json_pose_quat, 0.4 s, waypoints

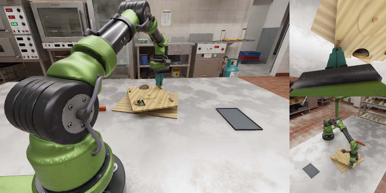R 537 -222 58, 0 0 -100, -46 89 -1, 6. Camera -174 -122 314, 90 -2 -43, -3 -100 -1
{"arm": {"position": [0.537, -0.222, 0.058], "rotation": [0.001, -0.237, 0.971, -0.002], "gripper": 0.006}}

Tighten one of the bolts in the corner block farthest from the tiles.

{"arm": {"position": [0.537, -0.225, 0.057], "rotation": [-0.001, 0.082, 0.997, -0.002]}}
